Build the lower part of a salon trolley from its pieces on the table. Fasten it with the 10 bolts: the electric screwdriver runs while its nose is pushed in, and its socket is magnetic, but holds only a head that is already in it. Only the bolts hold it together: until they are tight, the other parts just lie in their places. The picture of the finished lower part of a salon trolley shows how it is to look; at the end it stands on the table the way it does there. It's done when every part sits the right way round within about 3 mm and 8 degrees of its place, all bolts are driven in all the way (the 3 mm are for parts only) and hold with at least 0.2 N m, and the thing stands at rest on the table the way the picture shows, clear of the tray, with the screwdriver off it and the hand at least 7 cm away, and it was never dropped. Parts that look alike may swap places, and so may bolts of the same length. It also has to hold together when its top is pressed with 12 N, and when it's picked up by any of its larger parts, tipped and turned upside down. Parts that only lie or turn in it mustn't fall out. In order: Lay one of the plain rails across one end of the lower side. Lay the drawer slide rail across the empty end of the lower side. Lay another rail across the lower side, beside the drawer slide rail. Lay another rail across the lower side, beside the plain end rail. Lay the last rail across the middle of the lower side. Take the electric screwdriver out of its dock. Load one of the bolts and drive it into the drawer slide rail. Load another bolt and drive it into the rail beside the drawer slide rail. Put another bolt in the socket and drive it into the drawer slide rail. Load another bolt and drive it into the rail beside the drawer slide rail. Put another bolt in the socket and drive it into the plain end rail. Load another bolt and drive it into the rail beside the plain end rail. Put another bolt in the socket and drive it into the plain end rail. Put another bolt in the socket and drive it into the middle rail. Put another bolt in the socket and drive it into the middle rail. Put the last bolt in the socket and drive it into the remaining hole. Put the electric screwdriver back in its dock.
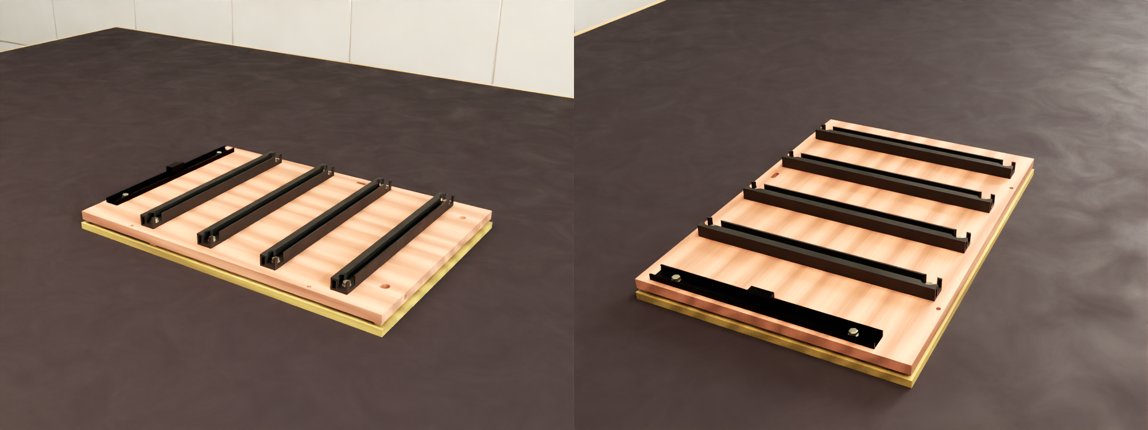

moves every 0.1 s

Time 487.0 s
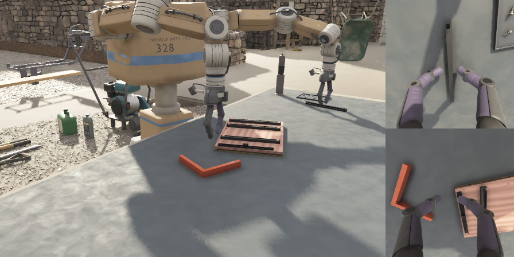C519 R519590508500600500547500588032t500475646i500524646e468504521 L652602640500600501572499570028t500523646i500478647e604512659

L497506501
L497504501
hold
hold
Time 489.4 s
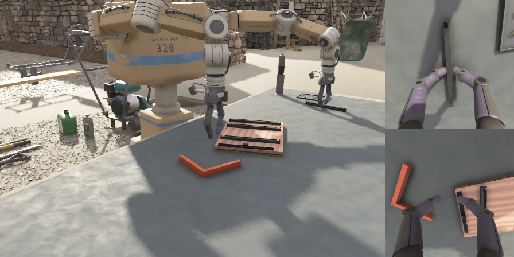C519 R519590508500600500547500588032t500475646i500524646e468504521 L652605640500600501572499570008t500512646i500488646e604514659

Lt500496498i500507497
Lt500484491i500525486
Lt500473482i500539472
Lt500470480i500541469
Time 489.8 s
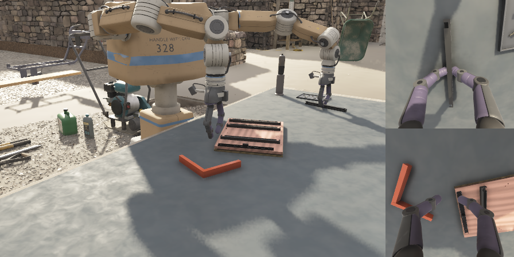C519 R519590508500600500547500588032t500475646i500524646e468504521 L652605640500600501572499570003t500510645i500490646e604514659

Lt500471481e499511492
Lt500472482
hold
hold
hold
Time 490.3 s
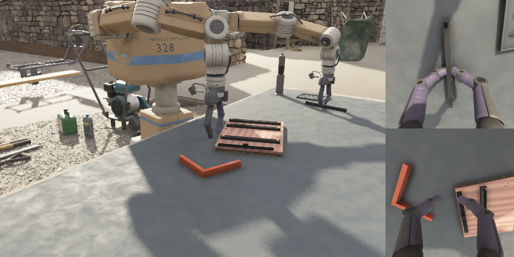C519 R519590508500600500547500588032t500475646i500524646e468504521 L652605640500600501572499570002t500509644i500490645e604516658

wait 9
Rt500498500i500502500
R498496501 L497497501
R498492501 L497495501
R498486502500500499500e500488502 L497489500
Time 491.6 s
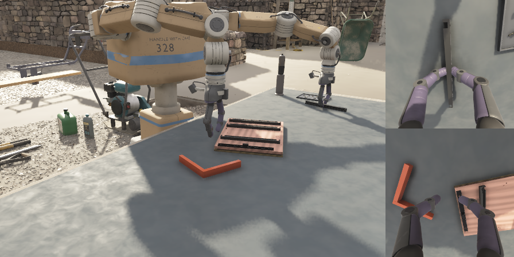C519 R519588508500600500547500588036t500473646i500526647e468503521 L652604640500600501572499570002t500509644i500490645e604516658

R499482502501501498500 L498482500
R499477503502501497500 L495472497
R499474505502502495500 L491463493499500500500
R500472506504504491500 L483460487497501502500
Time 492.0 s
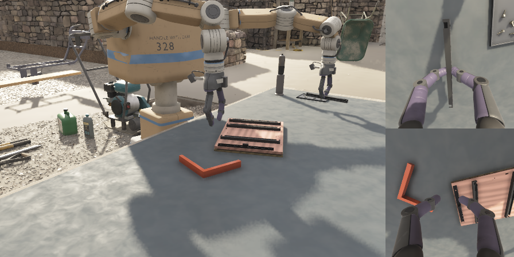C519 R520579509506600502549495587036t500473646i500526647e464496520 L651592638500600499572500570002t500509644i500490645e604509661

R502472509507506486500 L476462480496501504500e498476507
R505473511510507483500e463498479 L470470473495502505500
R507473513511507481500 L465476468494502505500
R510473515512507480500 L463483466493502505500e498488504
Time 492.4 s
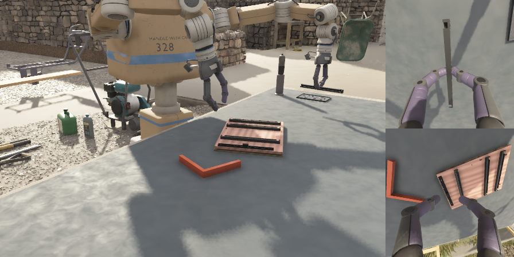C519 R523567514532594513553471579036t500473646i500526647e449494511 L638580625495599491573510567002t500509644i500490645e603500666

R510477516512507481500 L462490466493502506500
R511477516513507481500 L461491466493502506500
R513478517513507481500 L461490466493502506500t500473483
R514484517512506484500 L461489466493502505500
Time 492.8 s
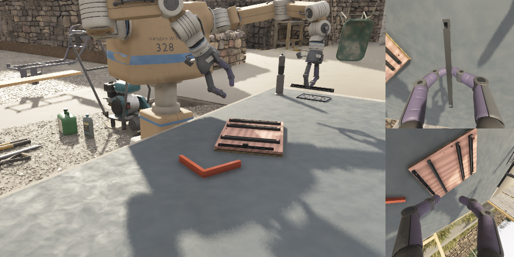C519 R530558521557579524550444566036t500473646i500526647e435501505 L622576611487598483574521564002t500509644i500490645e603499668

R515491515509504488500 L460489465493502505500
R515497513507502491500 L459490465492502505500e500499494
R513501511505502493500 L459491466492502506500
R510503507503501496500 L460491467492502506500
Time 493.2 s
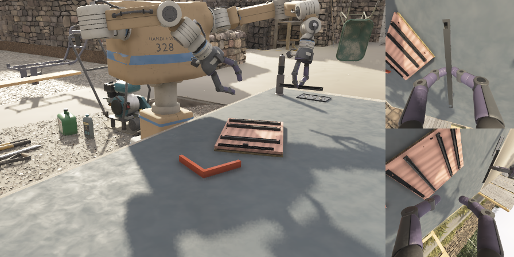C519 R536557526566569528545433559036t500473646i500526647e434508504 L606573596480594473574532559002t500509644i500490645e603498667

R507505504501500498500 L461491467492502505500
R504504502 L461491465492503505500
R501501501 L462492465493503505500
L462493464493502505500
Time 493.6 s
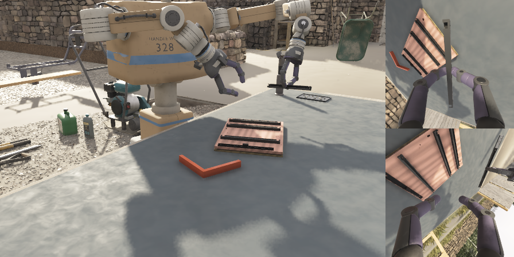C519 R539558527567568529544432559036t500473646i500526647e435509504 L590569581473590465574542553002t500509644i500490645e603500661

L461493464492502505500
L461493465492502505500
L461492465492502504500
L460490464492502504500
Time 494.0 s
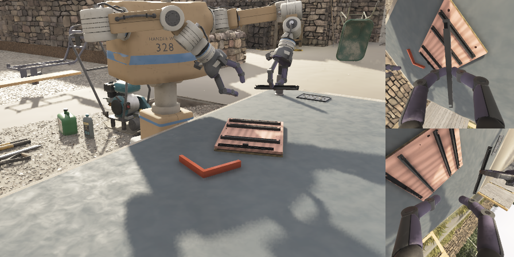C519 R538558527567568529544432559036t500473646i500526647e436509504 L574566566467584457572552546002t500509644i500490645e603502653

L461489465492501505500e496503475
Re501497500 L463491465492501505500
L464492464492502504500
L464494464492502504500i500541469e492507470
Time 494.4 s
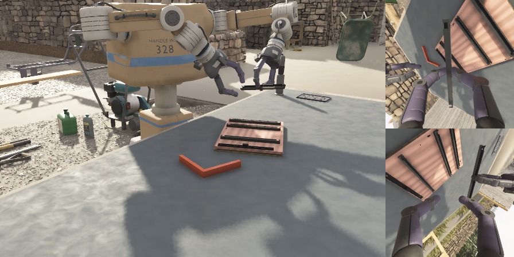C519 R538558527567568529544432559036t500473646i500526647e435509504 L559563550461577449570561538002t500509644i500490645e601504642

L464496464492501504500
L467501469493501503500
L470503473494501503500
L478505480495500502500
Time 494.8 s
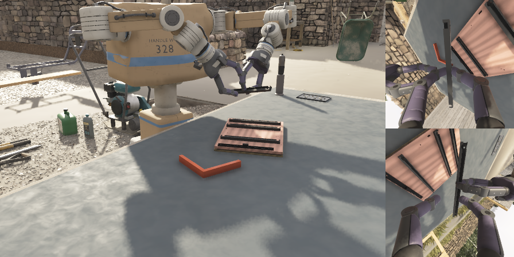C519 R538558527567568529544432559036t500473646i500526647e435508504 L545564537456570444568567531002t500509644i500490645e596507630

L485507488
L492506494
hold
hold
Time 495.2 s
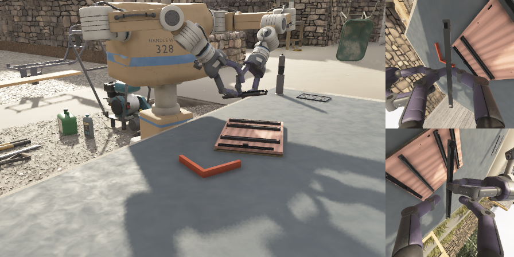C519 R538558527567568529544432559036t500473646i500526647e435509504 L543566534457569442567567530002t500509644i500490645e595510626

hold
hold
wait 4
B500501506
B501505520
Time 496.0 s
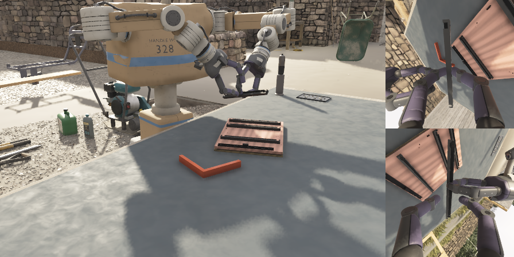C519 R540558528567568530543432559036t500473646i500526647e436509504 L544566535458569442567567531002t500509644i500490645e595510627

B501511537
L501499502500500500500 B501515552
B501517561
B501516560
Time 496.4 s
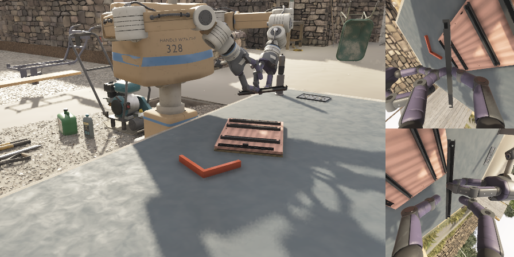C519 R559558543561568540534432565036t500473646i500526647e458508504 L562566551467569436561567541002t500509644i500490645e598510647

L498498501 B501515554
B501511540
B501506522
hold
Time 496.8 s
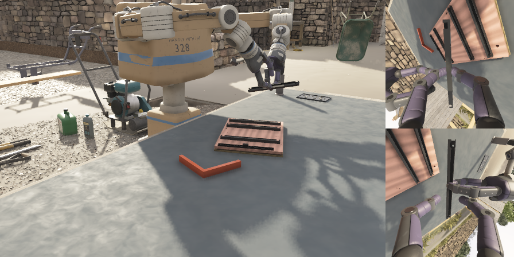C519 R570558555557569545527432568036t500473646i500526647e476508505 L572566563473569433557567547002t500509644i500490645e598510665

hold
hold
hold
hold
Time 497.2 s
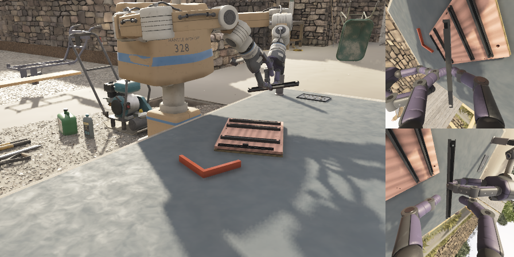C519 R570558554557568545527432568036t500473646i500526647e476509505 L572566563473570433557567547002t500509644i500490645e598510665

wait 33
Li500541468
hold
hold
hold
R500500501
R502504503502499499500
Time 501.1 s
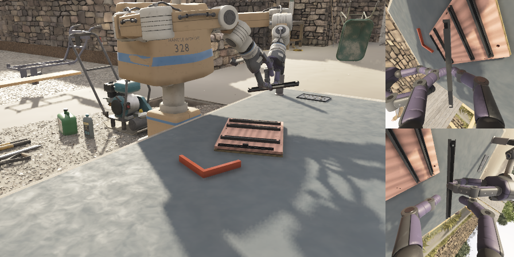C519 R570559554557568545527432568036t500473646i500526647e476509506 L572566563473570433557567547002t500509644i500491645e598510665

R505508505504499498500
R508511508504499497500
R508511510504499497500
R506507508
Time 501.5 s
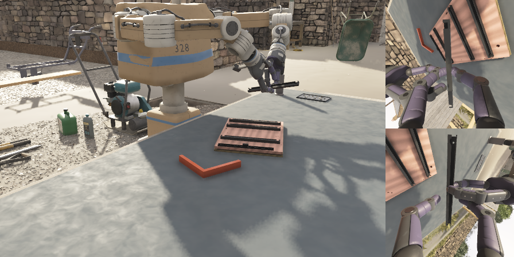C519 R573563557558564550524427565036t500473646i500526647e478514506 L572566563473570433557567547002t500509644i500491645e598510665

R503503504
hold
hold
Rt500502500i500498500
Rt500505500i500495500
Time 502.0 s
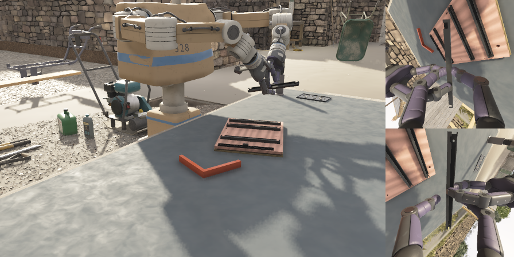C519 R574564558559563551523427564036t500474646i500526647e479515507 L572566563473570433557567547002t500509644i500491645e598510665

hold
Rt500505500i500495500
Rt500505500i500495500
Rt500505500i500495500
